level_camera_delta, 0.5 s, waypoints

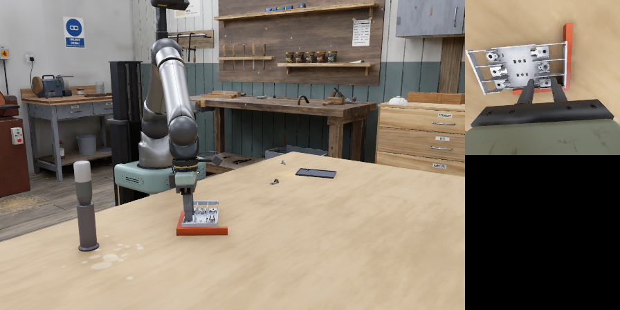R -118 392 1049, 5 100 -2, 2 -2 -100, 34. Base. Camera 430, 0 22 98, 100 0 0

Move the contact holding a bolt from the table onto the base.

R500506501500500500498 B500500500
